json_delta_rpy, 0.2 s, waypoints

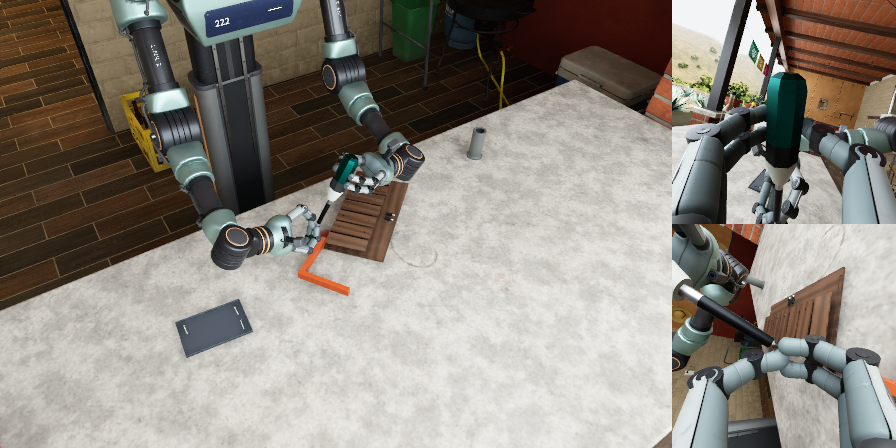R 516 -70 115, -13 92 -36, 48 -26 -84, 0, tips 0 -4 128, 12 3 130, -12 3 130. L 544 -9 262, 19 -91 37, -97 -11 22, 27, tips 0 23 145, 12 -21 147, -12 -22 146. Base. Camera 1252 -496 964, -59 39 -70, 55 84 0

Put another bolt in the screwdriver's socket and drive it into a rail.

{"right": {"position": {"x": 0.9, "y": 1.1, "z": 1.8}, "rotation": {"roll": 0.2, "pitch": 0.0, "yaw": -0.1}, "thumb": {"thumb_x": 0.0, "thumb_y": 2.3, "thumb_z": -2.3}, "index": {"index_x": 0.0, "index_y": -2.5, "index_z": -1.3}, "middle": {"middle_x": 0.0, "middle_y": -2.5, "middle_z": -2.0}}, "left": {"position": {"x": -0.2, "y": -0.1, "z": 0.8}, "rotation": {"roll": -0.1, "pitch": 0.0, "yaw": 0.0}, "grip": 0.10, "thumb": {"thumb_x": 0.0, "thumb_y": -26.0, "thumb_z": -11.9}, "index": {"index_x": 0.0, "index_y": 23.9, "index_z": -10.0}, "middle": {"middle_x": 0.0, "middle_y": 21.8, "middle_z": -8.8}}}
